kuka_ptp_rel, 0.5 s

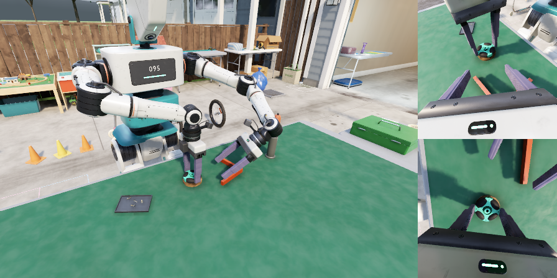R joints 89 11 -105 88 -91 75 -10, 442 -5 34, 0 -1 -100, 100 -5 0, 73. L joints 74 33 -93 58 -44 78 -103, 494 105 55, -32 -70 -64, -91 42 0, 103. Torso joints 320. Base. Camera 1038 -371 583, -70 53 -48, 59 81 2

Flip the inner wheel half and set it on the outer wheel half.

R: PTP_REL {A1 -0.06, A2 -0.03, A3 -0.02, A4 -0.06, A5 0.00, A6 -0.02, A7 -0.03}
R: GRIP(86.2)
L: PTP_REL {A1 0.01, A2 0.03, A3 0.00, A4 0.05, A5 0.00, A6 -0.01, A7 0.01}
